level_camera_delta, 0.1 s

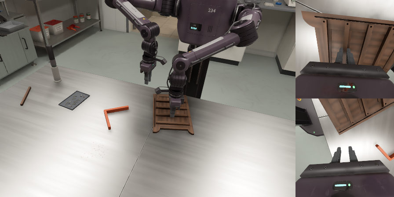R 27 627 996, 0 100 0, -42 0 -91, 24. L 156 704 808, -1 100 -1, 2 1 100, 11. Base. Camera 1490, 3 60 80, 100 -4 0

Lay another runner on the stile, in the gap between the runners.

R500500500 L501502502500500500489 B500500500
